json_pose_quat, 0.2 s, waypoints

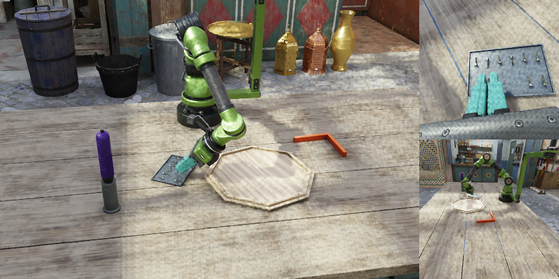R 381 -106 800, -27 -64 -72, -92 40 -1, 6. Camera 1481 -205 1527, -86 14 -50, 16 99 1
{"arm": {"position": [0.381, -0.106, 0.800], "rotation": [0.312, 0.509, -0.775, 0.208], "gripper": 0.006}}

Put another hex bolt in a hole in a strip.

{"arm": {"position": [0.380, -0.085, 0.818], "rotation": [0.280, 0.493, -0.800, 0.196], "gripper": 0.000}}
